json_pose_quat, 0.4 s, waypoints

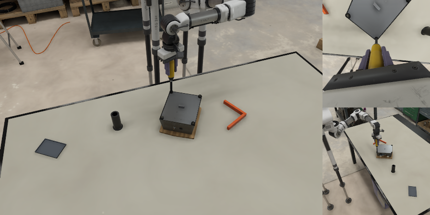R 631 -231 223, 0 0 -100, 34 -94 0, 30. Base. Camera 1526 -526 954, -67 18 -72, 30 95 -4
{"arm": {"position": [0.631, -0.231, 0.223], "rotation": [0.000, 0.985, 0.170, 0.002], "gripper": 0.030}, "base": [0.000, 0.000, 0.000]}

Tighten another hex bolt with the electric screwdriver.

{"arm": {"position": [0.631, -0.231, 0.218], "rotation": [0.000, 0.985, 0.170, 0.000], "gripper": 0.020}}
